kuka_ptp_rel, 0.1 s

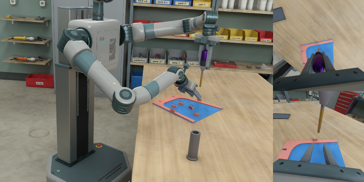R joints 59 9 -68 97 -123 56 4, 603 231 64, 22 75 -62, 96 -28 0, 41. L joints 101 46 -82 98 -80 104 -42, 608 278 244, -1 0 -100, 99 -11 -1, 34. Torso joints 597. Base. Camera 1167 -1331 632, -50 80 -33, 84 54 6

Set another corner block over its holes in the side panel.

R: PTP_REL {A1 -1.11, A2 1.16, A3 0.45, A4 2.18, A5 -3.01, A6 1.05, A7 3.01}
L: PTP_REL {A1 1.00, A2 -2.57, A3 -1.27, A4 -1.99, A5 0.54, A6 -0.95, A7 -1.39}
L: GRIP(0.0)
SET_torso({t1 -1.3})
